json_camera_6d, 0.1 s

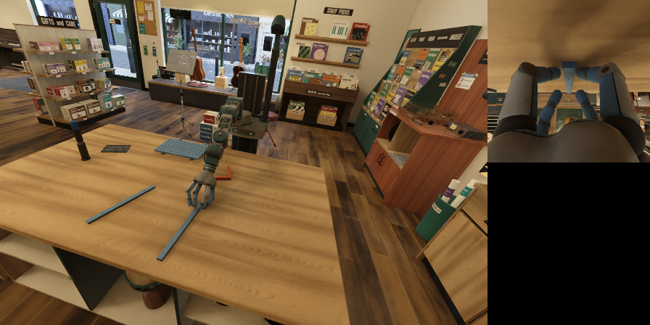R -213 192 933, -29 94 -21, 56 -1 -83, 46, tips 0 -32 157, 32 0 158, 0 33 157, -33 0 157. Base. Camera 695, 10 -85 -51
{"arm": {"position": [-0.213, 0.192, 0.933], "rotation": [0.775, 0.352, 0.525, 0.564, -0.009, -0.826], "gripper": 0.046, "thumb": [0.000, -0.032, 0.157], "index": [0.032, 0.000, 0.158], "middle": [0.000, 0.033, 0.157], "ring": [-0.033, 0.000, 0.157]}, "base": [0.000, 0.000, 0.000]}

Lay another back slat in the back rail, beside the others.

{"arm": {"position": [-0.213, 0.194, 0.933], "rotation": [0.774, 0.354, 0.525, 0.565, -0.012, -0.825], "gripper": 0.046, "thumb": [0.000, -0.033, 0.157], "index": [0.033, 0.000, 0.158], "middle": [0.000, 0.033, 0.157], "ring": [-0.033, 0.000, 0.157]}, "base": [0.000, 0.000, 0.000]}
